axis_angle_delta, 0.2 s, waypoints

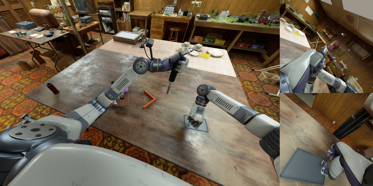R 498 -194 53, 0 0 -100, -100 0 0, 9, tips 17 30 106, 18 64 108, 6 43 74, -10 40 66, -21 39 59. L 527 -47 416, -25 -97 -5, -97 25 -5, 0, tips 54 -100 78, 23 -37 61, 5 -31 62, -11 -28 58, -28 -41 72. Base. Head 22 49. Camera 122 29 655, 60 24 -76, 37 -93 0

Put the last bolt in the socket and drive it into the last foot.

right position: -0.3 0.5 -0.7; rotation: 0.00 0.00 1.00 9.5; gripper: 0.9; thumb: 0.0 0.0 0.0; middle: 0.0 0.0 0.0; ring: 0.0 -0.1 0.0; little: 0.0 0.0 0.0
left position: 0.0 0.0 0.0; rotation: 0.95 -0.30 0.00 0.4; thumb: 0.0 0.0 0.0; index: -0.1 -0.2 -0.2; middle: 0.0 -0.5 -0.6; ring: 0.0 -0.4 -0.5; little: 0.0 0.0 -0.2
base: 0.0 0.0 0.0
head: -0.1 0.0
